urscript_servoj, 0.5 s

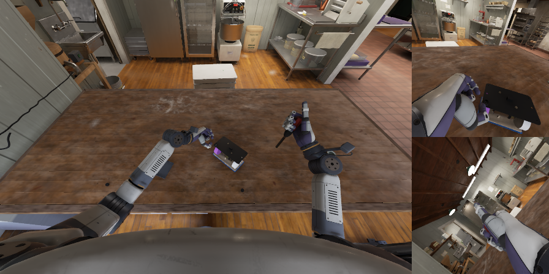R joints -8 17 22 112 110 -37 12, 513 -293 333, 44 87 21, 87 -48 16, 0, tips 68 94 80, 22 40 75, 5 33 61, -12 30 58, -27 40 69. L joints 22 16 -34 92 50 -51 31, 544 -36 120, -16 -71 -69, -98 22 0, 11, tips 18 -29 106, 18 -66 107, 7 -44 73, -10 -40 65, -21 -40 58. Torso joints 755. Base. Head 0 52. Camera 125 0 699, 61 0 -79, 0 -100 0
servoj([-0.1455, 0.3024, 0.3819, 1.9557, 1.9148, -0.6437, 0.2151]) # right
rq_move(255) # right
set_thumb([0.068, 0.094, 0.080]) # right
set_index([0.022, 0.040, 0.075]) # right
set_middle([0.005, 0.033, 0.061]) # right
set_ring([-0.012, 0.030, 0.058]) # right
set_little([-0.027, 0.040, 0.069]) # right
servoj([0.3828, 0.2709, -0.5872, 1.6138, 0.8788, -0.8815, 0.5369]) # left
rq_move(226) # left
set_thumb([0.018, -0.029, 0.106]) # left
set_index([0.018, -0.066, 0.107]) # left
set_middle([0.007, -0.044, 0.073]) # left
set_ring([-0.010, -0.040, 0.065]) # left
set_little([-0.021, -0.040, 0.058]) # left
set_torso([0.755])
set_base([0.000, 0.000, 0.0000])
set_head([-0.0010, 0.9091])

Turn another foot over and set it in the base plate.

servoj([-0.1468, 0.3061, 0.3809, 1.9586, 1.9111, -0.6415, 0.2184]) # right
set_thumb([0.065, 0.096, 0.080]) # right
set_index([0.022, 0.041, 0.072]) # right
set_middle([0.005, 0.034, 0.058]) # right
set_ring([-0.012, 0.032, 0.055]) # right
set_little([-0.028, 0.041, 0.069]) # right
servoj([0.3882, 0.2885, -0.5758, 1.6237, 0.9023, -0.8931, 0.5308]) # left
set_thumb([0.018, -0.028, 0.106]) # left
set_index([0.017, -0.065, 0.107]) # left
set_middle([0.007, -0.044, 0.074]) # left
set_ring([-0.010, -0.040, 0.066]) # left
set_little([-0.021, -0.039, 0.060]) # left
set_head([-0.0022, 0.9082])
